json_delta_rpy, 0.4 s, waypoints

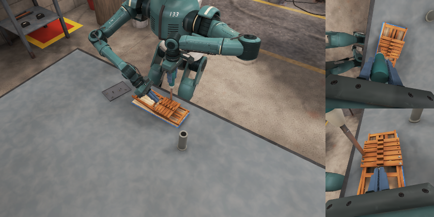R 379 128 809, -13 72 -68, 98 17 -1, 2. L 328 191 961, -1 0 -100, 100 1 -1, 34. Base. Camera 1038 621 1704, -53 -37 -76, -57 82 0

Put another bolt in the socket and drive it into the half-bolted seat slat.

{"right": {"position": {"x": -0.1, "y": -0.2, "z": -2.9}, "rotation": {"roll": -0.3, "pitch": 0.0, "yaw": 0.0}, "grip": 0.00}, "left": {"position": {"x": 0.4, "y": 0.3, "z": -1.0}, "rotation": {"roll": -0.2, "pitch": -0.2, "yaw": -0.1}, "grip": 0.00}, "base": {"forward": 0.1, "left": 0.1, "turn_left": 0.0}}
